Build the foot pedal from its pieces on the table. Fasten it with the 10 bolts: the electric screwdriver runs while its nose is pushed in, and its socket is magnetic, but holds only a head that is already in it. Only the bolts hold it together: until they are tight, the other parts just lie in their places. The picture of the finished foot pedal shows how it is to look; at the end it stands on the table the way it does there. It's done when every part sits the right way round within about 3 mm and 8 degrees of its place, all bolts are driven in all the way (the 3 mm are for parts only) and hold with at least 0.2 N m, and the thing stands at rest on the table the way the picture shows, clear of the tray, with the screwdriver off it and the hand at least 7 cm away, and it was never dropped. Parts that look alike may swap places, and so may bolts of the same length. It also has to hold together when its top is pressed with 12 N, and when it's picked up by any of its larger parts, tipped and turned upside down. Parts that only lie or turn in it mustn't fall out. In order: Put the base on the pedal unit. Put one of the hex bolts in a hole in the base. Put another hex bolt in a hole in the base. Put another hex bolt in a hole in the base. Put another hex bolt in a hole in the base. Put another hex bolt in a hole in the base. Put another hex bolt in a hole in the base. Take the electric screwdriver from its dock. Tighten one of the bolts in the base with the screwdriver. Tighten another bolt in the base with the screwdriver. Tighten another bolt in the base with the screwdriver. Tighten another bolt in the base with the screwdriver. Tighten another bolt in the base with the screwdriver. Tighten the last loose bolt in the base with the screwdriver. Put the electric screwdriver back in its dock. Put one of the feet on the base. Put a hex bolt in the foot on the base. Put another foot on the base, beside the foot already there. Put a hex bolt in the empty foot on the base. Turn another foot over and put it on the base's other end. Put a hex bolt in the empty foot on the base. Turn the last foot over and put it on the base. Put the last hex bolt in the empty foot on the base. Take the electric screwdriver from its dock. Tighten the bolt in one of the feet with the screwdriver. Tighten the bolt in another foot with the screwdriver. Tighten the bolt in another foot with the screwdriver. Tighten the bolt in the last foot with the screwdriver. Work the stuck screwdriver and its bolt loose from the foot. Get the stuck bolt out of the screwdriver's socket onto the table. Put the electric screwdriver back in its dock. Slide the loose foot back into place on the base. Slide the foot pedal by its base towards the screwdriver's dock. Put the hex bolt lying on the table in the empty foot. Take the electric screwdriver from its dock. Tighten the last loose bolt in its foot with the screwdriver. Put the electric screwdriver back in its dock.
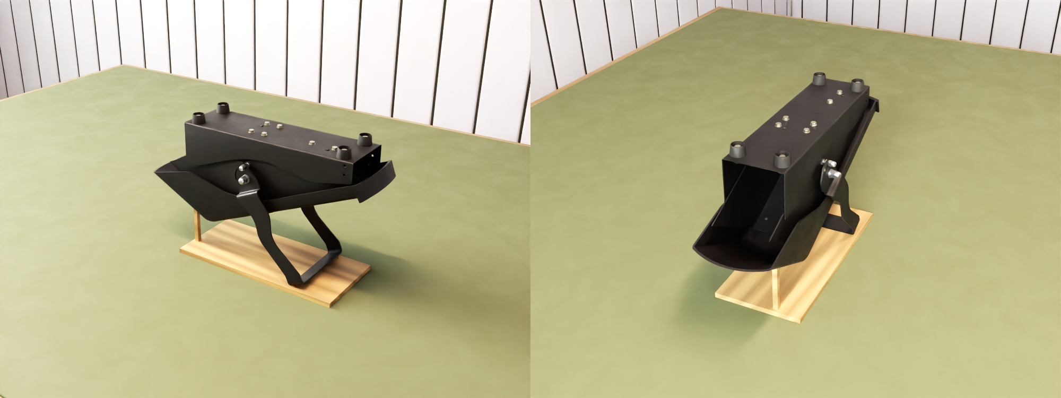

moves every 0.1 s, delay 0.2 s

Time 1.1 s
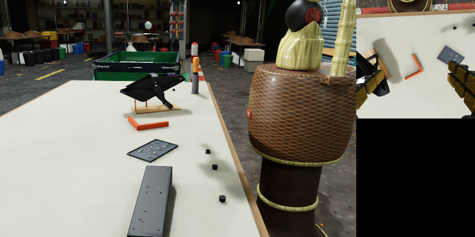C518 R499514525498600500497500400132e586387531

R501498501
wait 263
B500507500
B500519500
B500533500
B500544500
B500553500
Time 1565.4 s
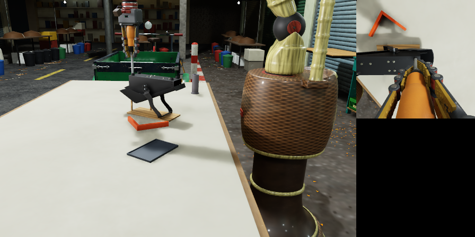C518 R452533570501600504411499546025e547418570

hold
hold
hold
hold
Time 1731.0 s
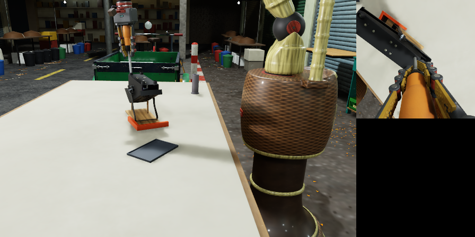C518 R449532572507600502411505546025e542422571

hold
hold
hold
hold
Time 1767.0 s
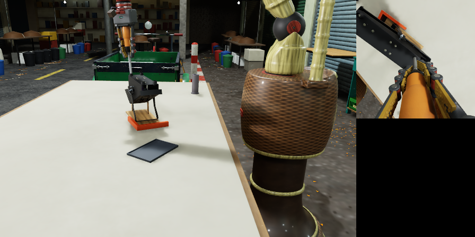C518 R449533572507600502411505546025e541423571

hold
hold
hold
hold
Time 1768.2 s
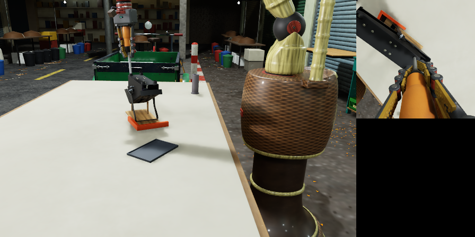C518 R449533572507600502411505546025e541423571

R502497500
R502497500
R502498500
R501500501
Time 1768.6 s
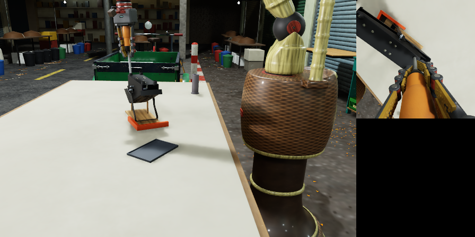C518 R448533573506600503411504546025e541422571

hold
hold
hold
R501498501
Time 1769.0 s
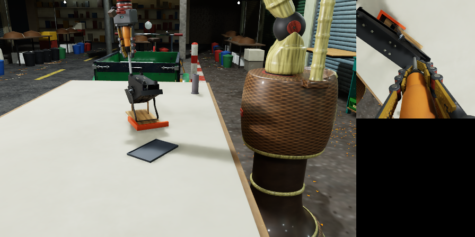C518 R449533572507600502411505546025e541423571

hold
hold
hold
hold
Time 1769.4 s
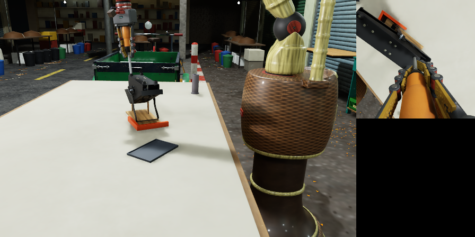C518 R448533572507600502411506546025e540423571

hold
hold
hold
hold
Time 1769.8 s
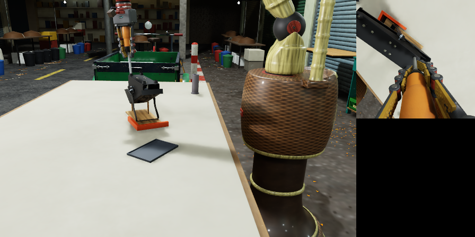C518 R449533572508600501411506546025e540424571

hold
hold
hold
R501498501498500500500
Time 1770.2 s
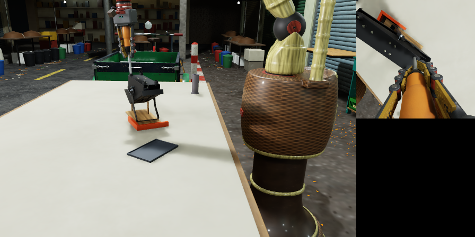C518 R448533572507600502411506546025e540424571

hold
hold
hold
hold
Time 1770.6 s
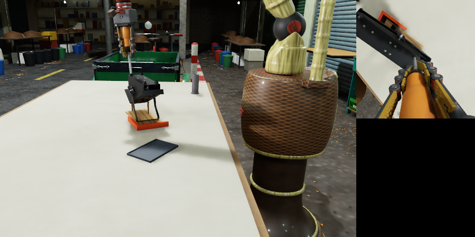C518 R448533572507600501411506546025e540423571

hold
hold
hold
hold
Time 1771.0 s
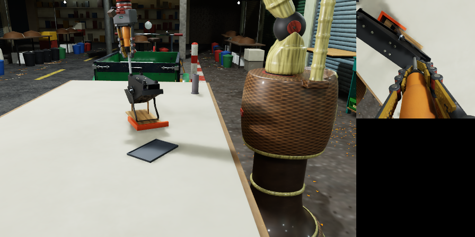C518 R448533572507600501411505546025e540423571

hold
hold
hold
hold
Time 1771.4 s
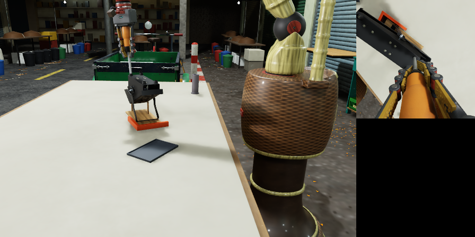C518 R448533572508600500411507546025e540424572

hold
hold
hold
hold
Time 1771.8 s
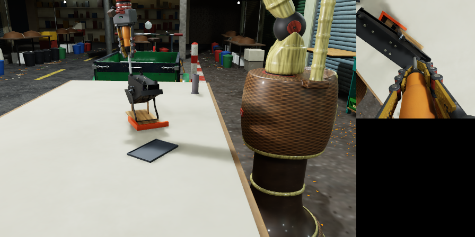C518 R448533572508600501411507546025e540424572

R501498501
hold
hold
hold
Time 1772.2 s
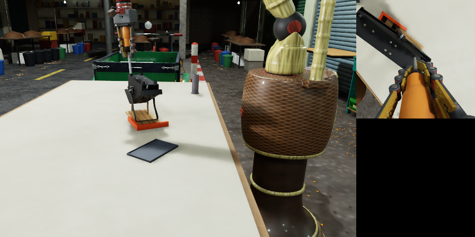C518 R448533572507600501412506546025e540424572

hold
hold
hold
hold
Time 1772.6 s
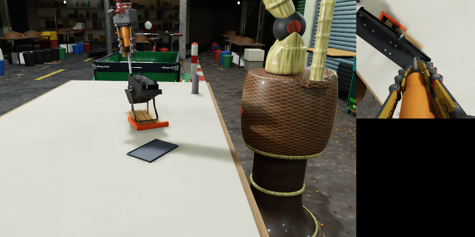C518 R448533572508600500411507546025e540424572

hold
hold
hold
hold
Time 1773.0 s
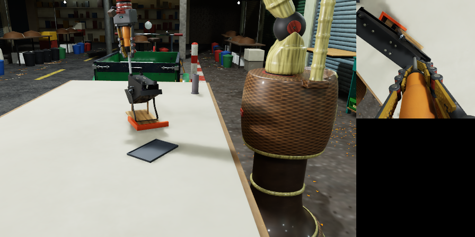C518 R448533572507600500411506546025e540423572

hold
hold
hold
hold
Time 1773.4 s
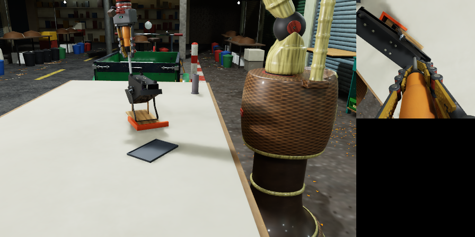C518 R448533572507600500412507546025e540424572

hold
hold
hold
hold
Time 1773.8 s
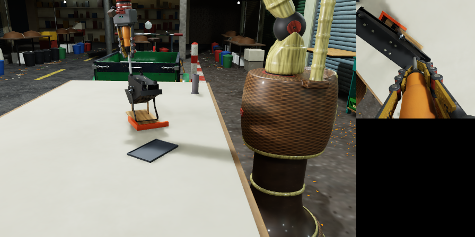C518 R448533572507600501411506546025e541423572

hold
hold
hold
hold
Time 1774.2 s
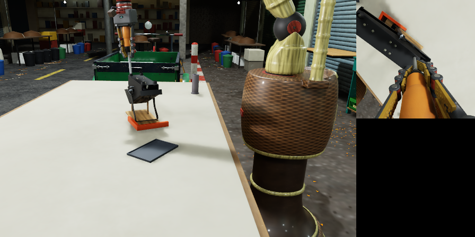C518 R448533572507600501411506546025e540424572

hold
hold
hold
hold
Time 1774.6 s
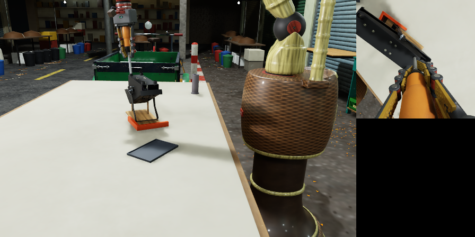C518 R448533572508600500411507546025e540424572

hold
hold
hold
hold
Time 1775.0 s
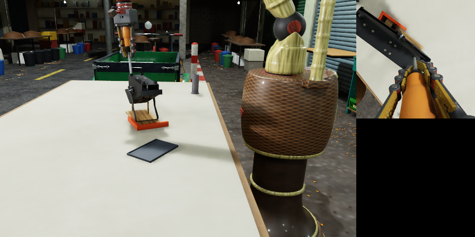C518 R449533572507600501411506546025e540423572

hold
R501498501500500502500
R502498500
R502498500500500502500
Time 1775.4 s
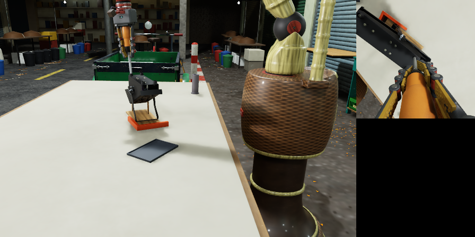C518 R449533572508600501411507546025e540424572

R502499500500500502500
R503500500501500503500
R503500500501500503500
hold
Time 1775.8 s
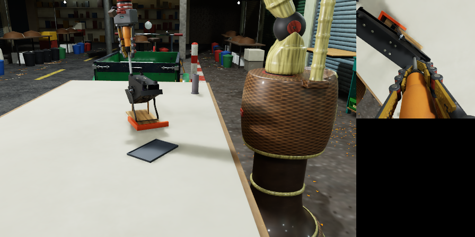C518 R449533572506600502411504546025e541422571

hold
hold
hold
hold
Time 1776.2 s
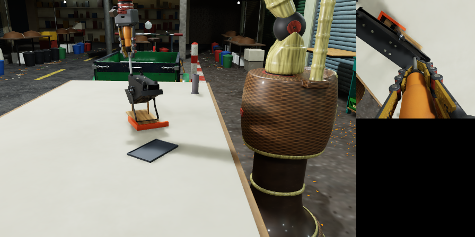C518 R449533572505600502411504546025e542422571

hold
hold
hold
hold
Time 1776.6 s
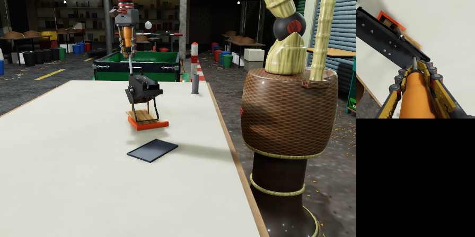C518 R449533572504600502411503546025e542422571

hold
hold
hold
hold
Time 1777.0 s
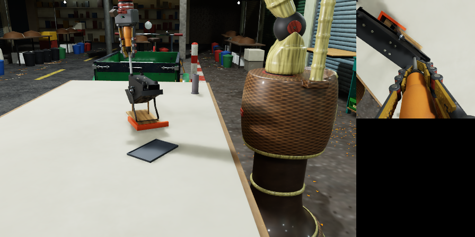C518 R449533572504600502411503546025e542422571

hold
hold
hold
hold
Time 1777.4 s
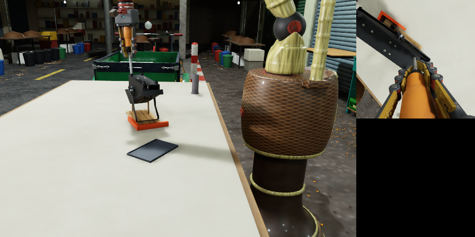C518 R450533572505600502411503546025e542422571

hold
hold
hold
hold
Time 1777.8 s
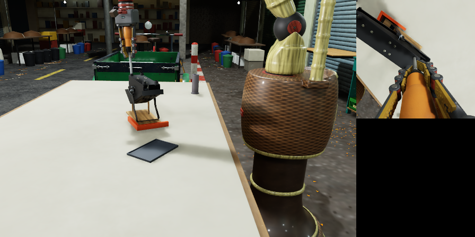C518 R450533572505600502411503546025e542422571

hold
hold
hold
hold
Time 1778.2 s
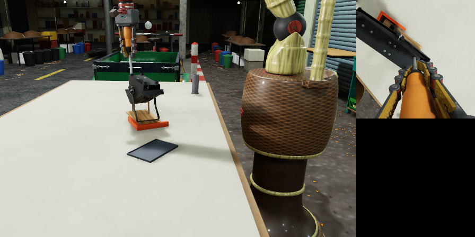C518 R450533572505600502411503546025e542422571

hold
hold
hold
hold
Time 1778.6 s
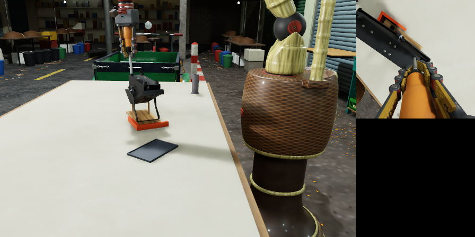C518 R450533572505600502411504546025e542422571

hold
hold
hold
R501500501501500502500
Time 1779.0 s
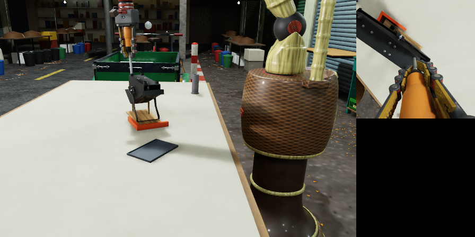C518 R450533572505600502411504546025e542422571

R501500500502500503500
R502499500
R502499500503500504500
R502500501503500504500
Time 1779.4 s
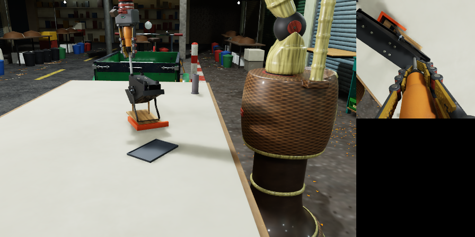C518 R450533571504600502411503546025e543422571

hold
hold
R501499500502500503500
hold
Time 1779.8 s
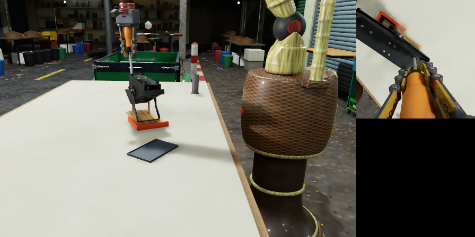C518 R450533571503600503411501546025e544421570

hold
hold
hold
hold
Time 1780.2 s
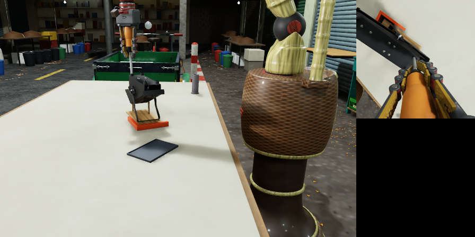C518 R450533571503600503411501546025e544421570

hold
R501500500
hold
hold
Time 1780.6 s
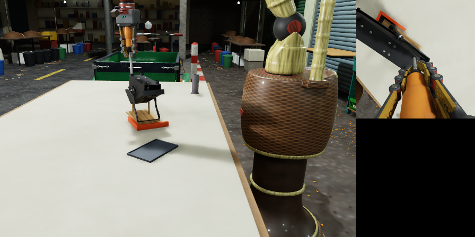C518 R450533571503600503411501546025e544421570

hold
hold
hold
hold
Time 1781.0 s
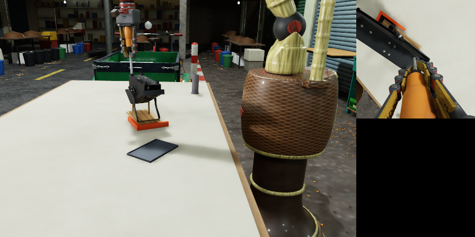C518 R450533571503600503411501546025e544421570

hold
hold
hold
hold
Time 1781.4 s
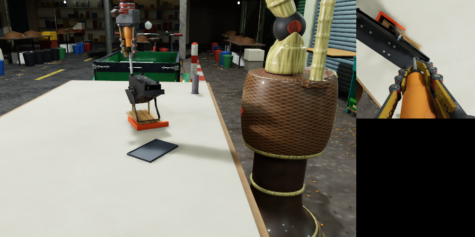C518 R450533571503600503411501546025e544421570

hold
hold
hold
hold
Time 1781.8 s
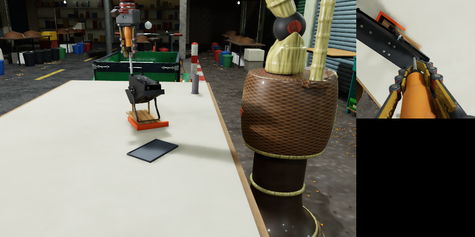C518 R450533571502600503411501546025e544421570

hold
hold
hold
hold
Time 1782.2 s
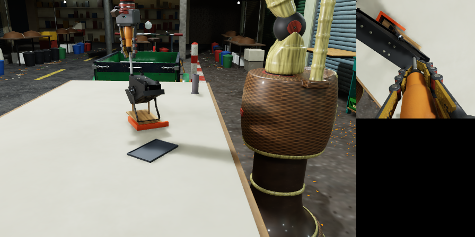C518 R450533571503600503411501546025e544421570

hold
hold
hold
hold
